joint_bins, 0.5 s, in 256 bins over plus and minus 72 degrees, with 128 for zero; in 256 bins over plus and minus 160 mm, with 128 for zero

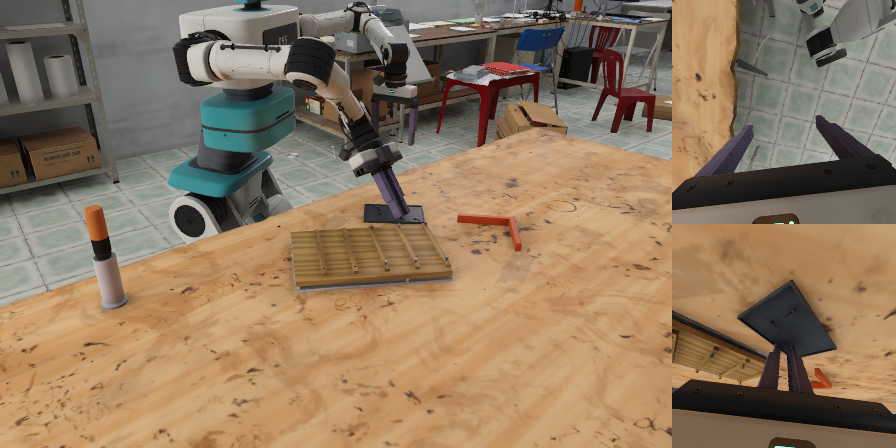R joints 97 16 -125 108 -128 80 -48, 508 -137 23, 55 -29 -78, 47 89 0, 13. L joints 103 67 -115 121 -93 77 -50, 376 299 62, 0 1 -100, -97 23 0, 116. Torso joints 305. Base. Camera 751 -1279 580, -30 84 -45, 94 34 0

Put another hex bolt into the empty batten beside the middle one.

128 128 128 127 128 128 128 0 128 128 128 128 128 128 128 231 128 128 128 128
